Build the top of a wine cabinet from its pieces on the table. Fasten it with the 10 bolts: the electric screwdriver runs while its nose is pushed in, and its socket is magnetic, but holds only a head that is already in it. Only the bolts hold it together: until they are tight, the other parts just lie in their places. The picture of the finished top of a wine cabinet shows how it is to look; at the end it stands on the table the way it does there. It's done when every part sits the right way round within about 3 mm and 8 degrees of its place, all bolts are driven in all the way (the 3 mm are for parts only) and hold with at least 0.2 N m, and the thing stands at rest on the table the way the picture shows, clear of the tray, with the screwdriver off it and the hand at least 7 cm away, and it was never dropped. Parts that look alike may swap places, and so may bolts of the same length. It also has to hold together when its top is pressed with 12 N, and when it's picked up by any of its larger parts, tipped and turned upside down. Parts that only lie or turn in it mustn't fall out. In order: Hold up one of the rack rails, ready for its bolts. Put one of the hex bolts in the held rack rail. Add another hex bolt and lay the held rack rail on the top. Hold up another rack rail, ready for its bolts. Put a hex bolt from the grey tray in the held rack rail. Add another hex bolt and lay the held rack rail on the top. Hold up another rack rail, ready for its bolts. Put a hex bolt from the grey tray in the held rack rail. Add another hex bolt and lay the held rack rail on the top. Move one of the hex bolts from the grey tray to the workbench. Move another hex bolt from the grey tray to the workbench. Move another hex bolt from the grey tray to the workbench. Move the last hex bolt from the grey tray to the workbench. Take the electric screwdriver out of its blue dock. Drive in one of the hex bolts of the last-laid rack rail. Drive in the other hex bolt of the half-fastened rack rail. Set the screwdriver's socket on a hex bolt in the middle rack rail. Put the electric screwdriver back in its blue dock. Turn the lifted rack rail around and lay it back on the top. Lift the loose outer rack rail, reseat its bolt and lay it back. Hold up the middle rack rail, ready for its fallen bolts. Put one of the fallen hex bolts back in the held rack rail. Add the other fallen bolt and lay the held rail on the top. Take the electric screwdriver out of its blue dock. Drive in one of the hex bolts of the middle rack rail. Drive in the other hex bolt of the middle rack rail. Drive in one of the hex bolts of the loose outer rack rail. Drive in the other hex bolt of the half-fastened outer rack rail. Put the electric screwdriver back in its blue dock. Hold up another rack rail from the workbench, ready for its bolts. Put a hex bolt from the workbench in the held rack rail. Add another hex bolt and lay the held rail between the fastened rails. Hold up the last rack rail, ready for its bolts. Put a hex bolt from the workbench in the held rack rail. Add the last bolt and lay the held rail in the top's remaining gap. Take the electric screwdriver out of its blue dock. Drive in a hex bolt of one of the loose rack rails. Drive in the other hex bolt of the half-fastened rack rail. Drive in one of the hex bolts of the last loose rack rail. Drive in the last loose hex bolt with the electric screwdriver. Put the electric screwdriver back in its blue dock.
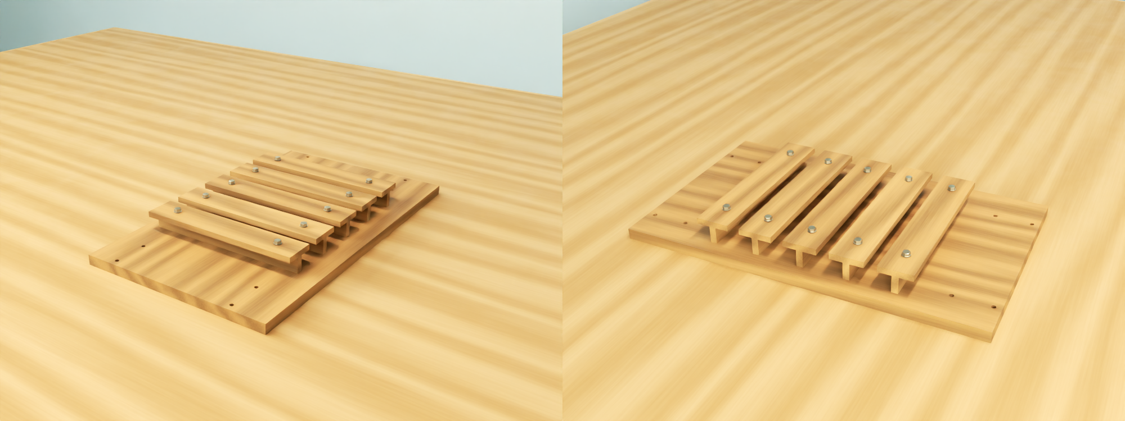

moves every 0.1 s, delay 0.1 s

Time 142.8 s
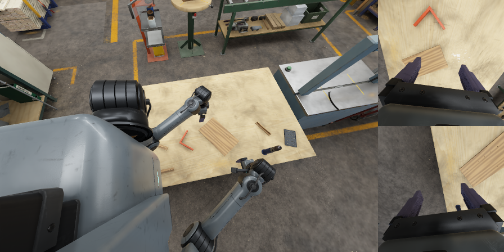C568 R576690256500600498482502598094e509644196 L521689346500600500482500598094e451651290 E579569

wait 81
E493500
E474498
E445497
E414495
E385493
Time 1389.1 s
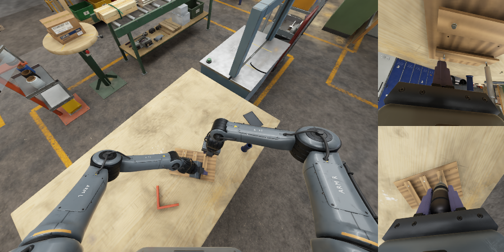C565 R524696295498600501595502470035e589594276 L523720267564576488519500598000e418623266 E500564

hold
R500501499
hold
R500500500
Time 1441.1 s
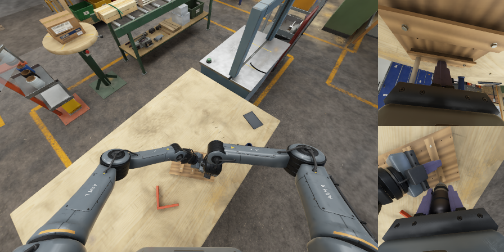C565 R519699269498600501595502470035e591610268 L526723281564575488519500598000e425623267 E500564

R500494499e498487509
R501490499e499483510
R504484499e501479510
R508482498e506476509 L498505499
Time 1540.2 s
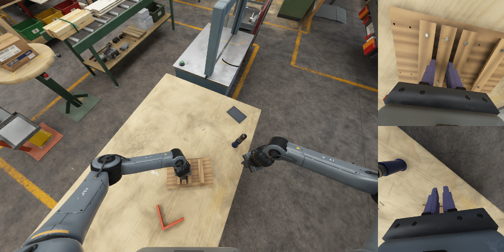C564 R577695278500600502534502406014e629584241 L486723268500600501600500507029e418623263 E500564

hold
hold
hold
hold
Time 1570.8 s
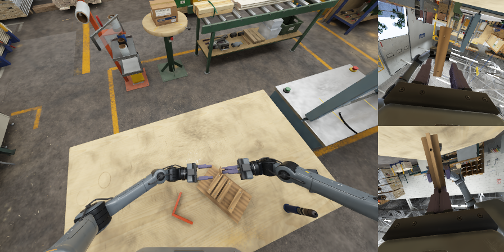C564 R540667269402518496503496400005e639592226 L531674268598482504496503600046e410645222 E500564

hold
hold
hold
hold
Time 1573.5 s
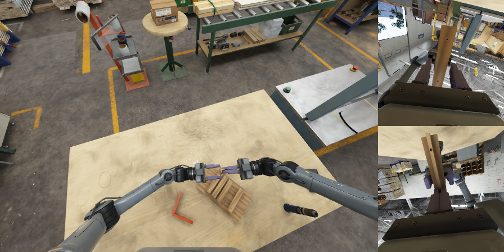C564 R540667269402518496503496400005e639592226 L542672268598483505495504600046e417647223 E500564

hold
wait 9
L500500500500500501460
L500500500500500501460
L500500500500500500460
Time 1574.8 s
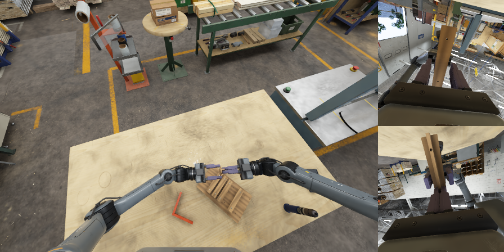C564 R540667269402518496503496400005e639592226 L542672268598483505495504600046e417647223 E500564

hold
hold
L500500500500500500462
hold
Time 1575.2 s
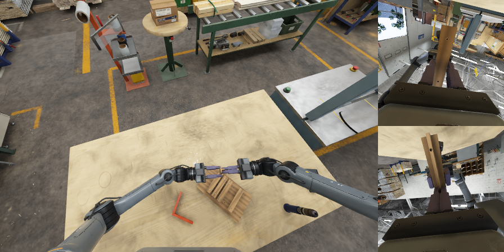C564 R540667269402518496503496400005e639592226 L542672268598483505495504600028e417647223 E500564

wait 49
R500500500500500500514
R500500500500500500509
hold
hold
R501500500
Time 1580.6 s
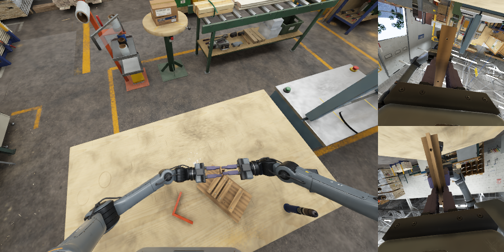C564 R540667269402518496503496400019e639592226 L542672268598483505495504600028e417647223 E500564

R504499500
R509498500
R515497501
R521498502
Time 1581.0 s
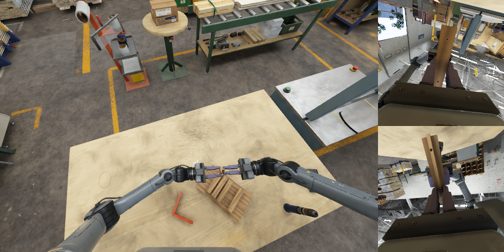C564 R542666269402518496503496400014e640591225 L542672268598483505495504600028e417647223 E500564

R527501503500500498500
R530505505500500496500 L501502500502500501500
R534513508500500492500 L502505500506501502500
R536521511501500489500 L503508500512501504500
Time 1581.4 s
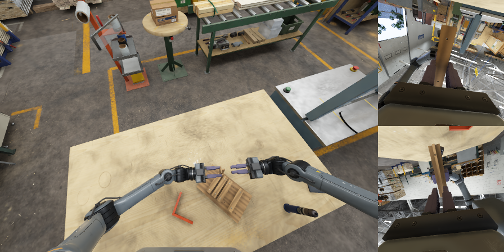C564 R555668271403523497502496400014e641587224 L542673268599484505495501600028e417647225 E500564

R538528513501500487500 L506512501518502507500
R538532514501500485500 L507516500523503509500
R539533516501501485500 L508518500526503509500
R540533516500501485500 L508519500527503510500
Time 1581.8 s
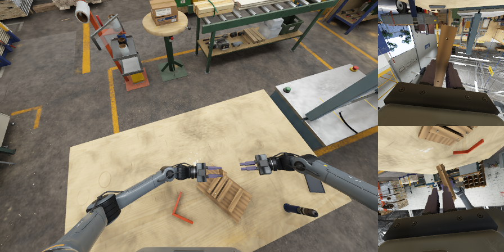C564 R572681277409542498501497400014e640588227 L545679267600494498500472596028e418645233 E500564

R540532514500500484500 L508520500527503510500
R541531515501500484500 L508519501527503510500
R541532515501500484500 L508519502527503510500
R540532515501501484500e491505519 L507519502527503510500
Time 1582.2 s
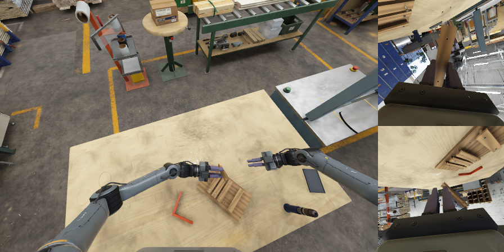C564 R590696283422562499500497400014e637590234 L549688267599511495511436576028e420642240 E500564

R540532516501501484500 L507520502527503510500
R541532515501501484500 L507520502527503511500
R541532515501500484500 L508519502527503510500
R540531514501500485500 L507518502526503510500
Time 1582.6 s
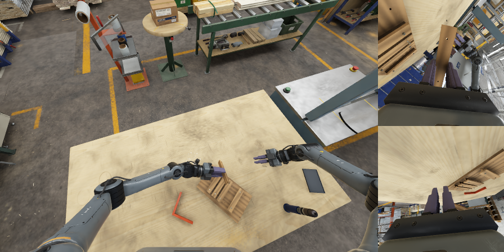C564 R609710290438579500498499400014e631595243 L552698268596528498526413542028e424640245 E500564

R537530514501501486500 L506517503525502509500
R532526512500501487500 L505514502521502508500
R524519509500500490500 L504511501515502506500
R515512506501500494500 L502507502510501504500
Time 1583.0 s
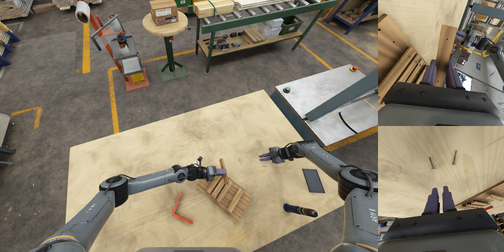C564 R624722296455589501498500400014e622603250 L554705269592540506539408510028e427640246 E500564

hold
R501502500 L501500499501500500500
hold
hold
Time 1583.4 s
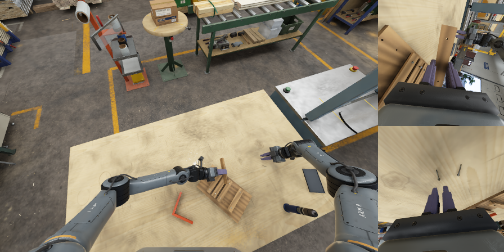C564 R627725297458591502498501400014e621605251 L555706270591541508541409503028e427640246 E500564

hold
hold
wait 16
R500503500
R501506500
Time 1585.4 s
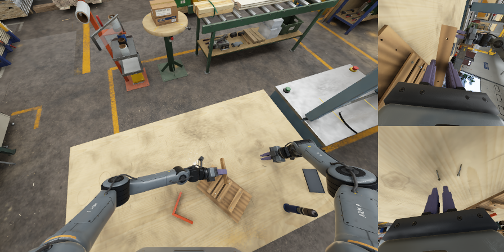C564 R627725297458591502498501400014e621605251 L555706270591541508541409503028e427640246 E500564

R500510499500499500500
R500513500e487515504
R500513501
R501511500
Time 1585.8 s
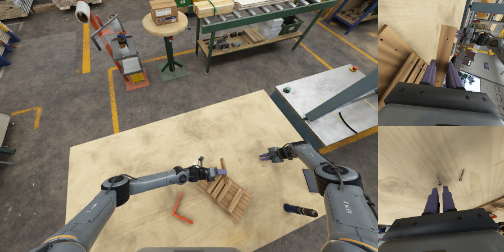C564 R627730297458591501499501400014e615611252 L555706270591541508541409503028e427640246 E500564

R501508500
R500505500 L500500500
R500502500
hold
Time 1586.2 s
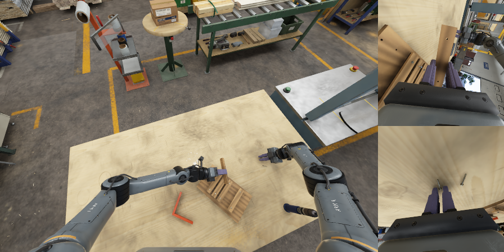C564 R627732297458591501499501400013e612614253 L555706270591541508541409503028e427640247 E500564

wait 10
R501502500
R502502500
R502502500500500499487
hold
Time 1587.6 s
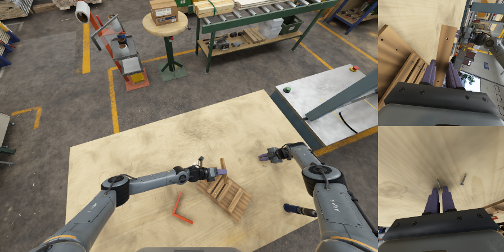C564 R627732297457590501499501400013e612615253 L555706270591541508541409503028e427640246 E500564

hold
R502502498
hold
hold
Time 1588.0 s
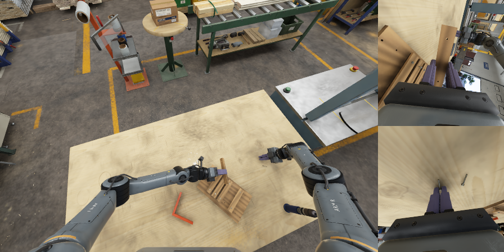C564 R627732297458591502499501400006e612615253 L555706270591541508541409503028e427640246 E500564

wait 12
R502500498
R501497498
R498490498
R495482499500499501500
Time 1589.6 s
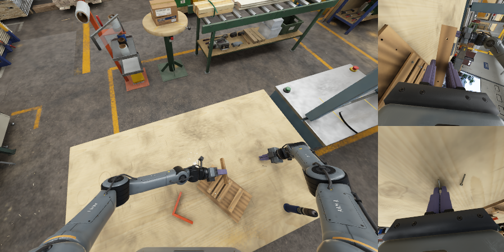C564 R627730297458591501499501400006e616611252 L555706270591541508541409503028e427640247 E500564

R486476499499499502500
R475474497499499503500
R464476495500498505500
R457480494500498506500
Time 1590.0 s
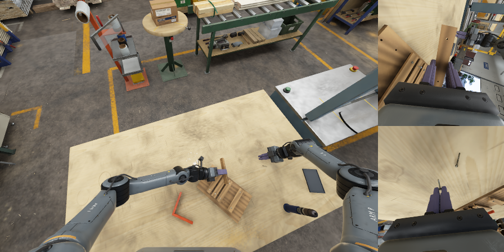C564 R617719295455589500501500400006e627598247 L555706270591541508541409503028e427640246 E500564

R454482494500498506500
R454482494499498506500
R455483494499499506500
R454484495500499506500
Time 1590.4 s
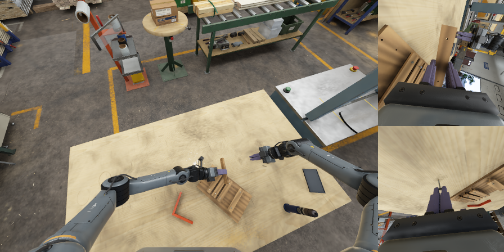C564 R597711293447585498503500400006e632593242 L555706270591541508541409503028e427640247 E500564

R454483494500498506500e504494497
R454483494500498506500
R455483495500498506500
R455482494499498506500
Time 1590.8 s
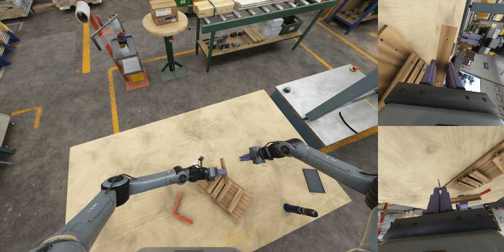C564 R576704290440580497506501400006e633592241 L555706270591541508541409503028e427640247 E500564

R454482494499498506500
R454483495500498506500
R455484495500499506500
R457485495500499506500e496502507
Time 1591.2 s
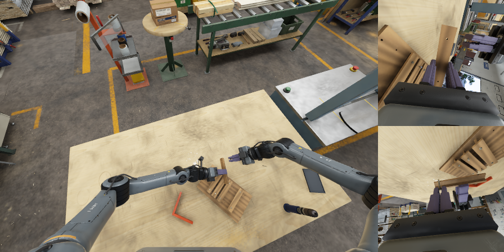C564 R556696288434575495508501400006e633593242 L555706270591541508541409503028e427640246 E500564

R463491495500498505500
R470498497500499503500
R478508498500500502500
R486515498
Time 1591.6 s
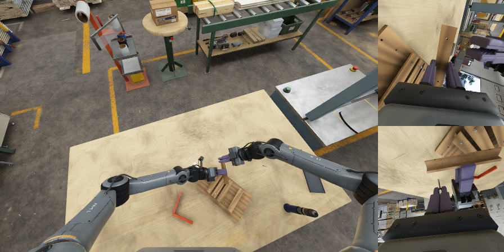C564 R542695286430571494510501401006e630596245 L555706270591541508541409503028e427640247 E500564

R493515499
R496511501500500500500
R499506500
hold
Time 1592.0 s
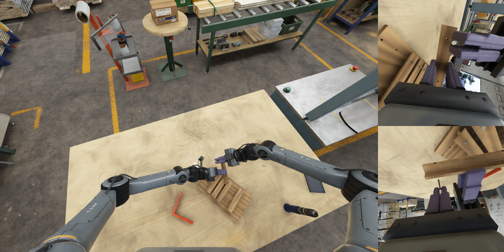C564 R540700286430571494510501401006e627599247 L555706270591541508541409503028e427640247 E500564

hold
hold
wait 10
R501502501
R502504501
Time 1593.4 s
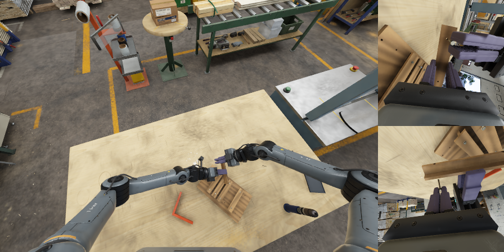C564 R540700286430571494510501401006e627599247 L555706270591541508541409503028e427640247 E500564

R502504501
R503503500
R503501500
R503501500
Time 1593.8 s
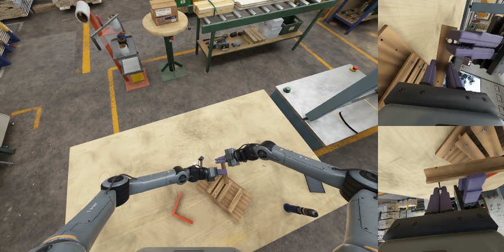C564 R541701286430571494510501401006e627599247 L555706270591541508541409503028e427640247 E500564

R502501500
R502501500
R502501500
R502501501
